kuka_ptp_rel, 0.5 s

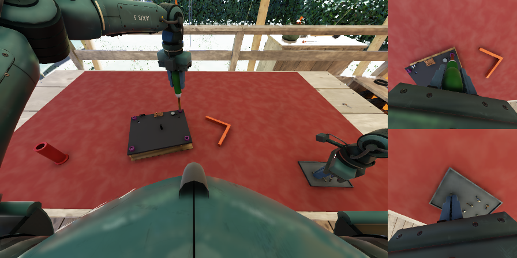R joints 99 101 -121 118 -102 71 -24, 284 -461 15, 0 0 -100, 69 -73 0, 2. L joints 112 6 -123 54 -54 81 18, 585 68 201, 0 0 -100, -35 -94 0, 35. Torso joints 325. Base. Head 0 50. Camera 106 0 489, 64 0 -77, 0 -100 0

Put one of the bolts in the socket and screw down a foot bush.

R: GRIP(0.0)
L: PTP_REL {A1 -0.19, A2 -0.01, A3 -0.04, A4 0.00, A5 -0.09, A6 -0.17, A7 0.00}
L: GRIP(0.9)
